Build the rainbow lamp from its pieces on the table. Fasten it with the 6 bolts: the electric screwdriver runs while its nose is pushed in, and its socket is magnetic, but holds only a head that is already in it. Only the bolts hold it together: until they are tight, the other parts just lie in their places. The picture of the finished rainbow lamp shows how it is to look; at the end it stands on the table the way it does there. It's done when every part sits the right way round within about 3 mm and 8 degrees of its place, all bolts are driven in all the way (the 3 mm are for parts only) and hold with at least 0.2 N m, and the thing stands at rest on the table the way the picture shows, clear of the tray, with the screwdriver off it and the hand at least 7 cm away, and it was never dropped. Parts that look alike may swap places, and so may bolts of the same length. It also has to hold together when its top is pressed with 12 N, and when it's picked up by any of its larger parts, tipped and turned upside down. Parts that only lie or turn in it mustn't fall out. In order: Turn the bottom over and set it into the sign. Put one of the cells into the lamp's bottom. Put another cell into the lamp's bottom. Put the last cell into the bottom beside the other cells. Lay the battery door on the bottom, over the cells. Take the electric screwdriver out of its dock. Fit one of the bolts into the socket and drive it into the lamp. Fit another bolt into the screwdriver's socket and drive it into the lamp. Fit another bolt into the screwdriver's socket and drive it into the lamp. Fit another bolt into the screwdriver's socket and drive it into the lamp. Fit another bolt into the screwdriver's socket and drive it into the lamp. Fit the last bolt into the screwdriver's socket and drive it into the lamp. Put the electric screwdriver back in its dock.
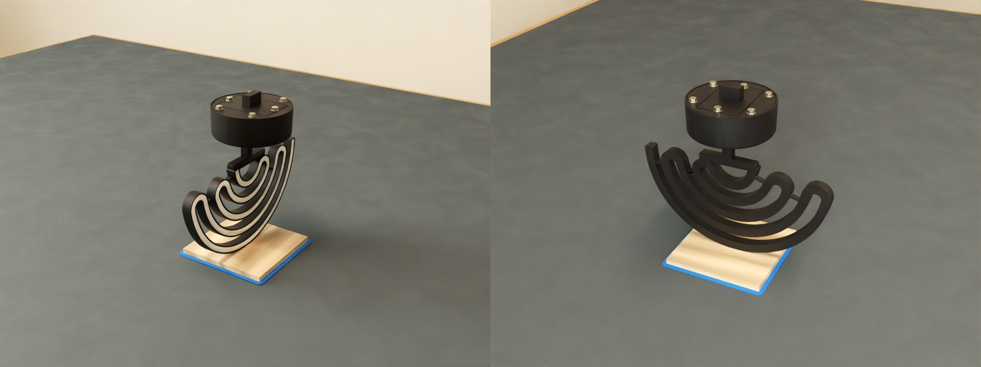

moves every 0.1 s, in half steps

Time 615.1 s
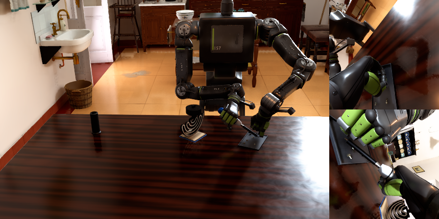C523 R562696636446578470508469405000t535562603i520536569m506535569r491531566l479530564e521674713 L603703627482597487491485402000t517459606i519450607m507455564r490457557l478459551e656632659

R487486505 L502462501500518500500t502489492i502508493m500502503r500502503l500500503
R484484506 L499460502500524500500t501500498i500497498m500503506r500504505l501503504
R483484507500502500500 L496464502500522500500t500505500i499493500m500501505r500501505l501501504e496478488
R485488507m499510487 L496476502500516500500m500500504r500500504
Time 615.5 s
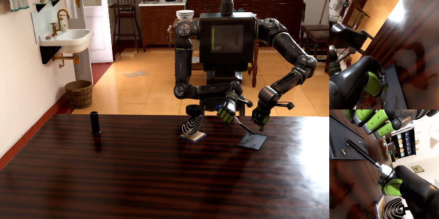C523 R559693637445578471508470405000t535562603i520536569m506535569r491531566l479530564e518674713 L603695627480597490475485404000t517461605i519445607m507457569r490460562l479461556e657628657

R494492505500500500500 L499488502500508500500m500500503r500500502l500500502
R499496502l499509483 Lm500500502r500500502l500500502
Li500499501m500500502r500500502
Lm500500502r500500502l500500502
Rm500510487 Lm500500502r500500502
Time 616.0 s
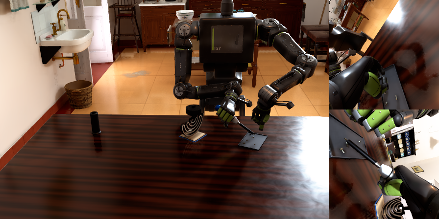C523 R558693638444578471508470405000t535562603i520536569m505535569r491531566l479529564e518674714 L603694627479597490474485405000t517464606i519442608m507457573r490460565l478461558e656627656

Lm500499502l500500502
hold
hold
hold
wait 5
